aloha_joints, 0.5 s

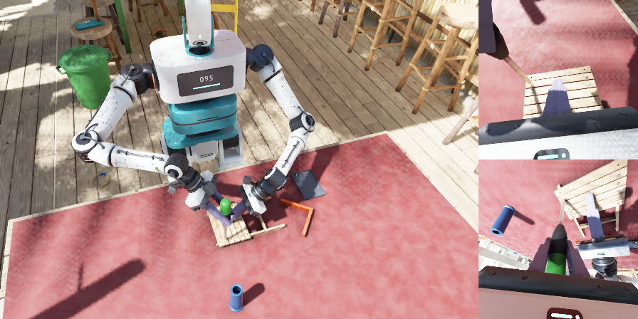R joints 74 41 -81 101 74 -51 6, 553 -44 175, 37 52 -77, -82 57 0, 35. L joints 44 25 -60 82 85 -58 125, 477 -33 40, 1 -72 -69, -100 0 -1, 0. Torso joints 373. Base. Camera 1231 -249 1186, -66 23 -72, 32 95 1
[0.763, 0.441, -1.051, 1.431, 1.478, -1.008, 2.182, 0.00, 1.294, 0.708, -1.416, 1.766, 1.293, -0.892, 0.103, 0.27, 0.373, 0.000, 0.000, 0.000]

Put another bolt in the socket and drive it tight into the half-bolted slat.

[0.758, 0.436, -1.061, 1.417, 1.468, -1.010, 2.182, 0.00, 1.296, 0.708, -1.414, 1.763, 1.297, -0.894, 0.100, 0.00, 0.373, 0.000, 0.000, 0.000]
